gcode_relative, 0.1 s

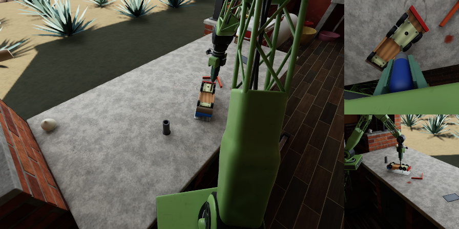R 764 -177 202, -4 -2 -100, 61 -79 -1, 32. Base. Head -8 48. Camera 18 184 739, 66 -9 -74, -14 -99 0

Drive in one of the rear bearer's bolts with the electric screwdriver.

G91 G1 X-0.1 Y-0.1 Z-0.5 A0.0 B0.0 C0.0 S0.0
